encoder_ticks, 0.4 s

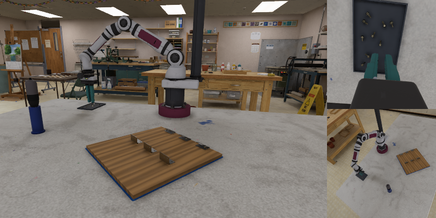R joints 88 52 79 -18 57 81, 4 -486 45, -4 0 -100, 4 100 0, 11. Camera 1015 151 295, -95 -20 -26, -21 98 2
3053,2644,2945,1839,2699,2967,11

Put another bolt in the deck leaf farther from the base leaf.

3058,2676,2922,1819,2692,2984,12
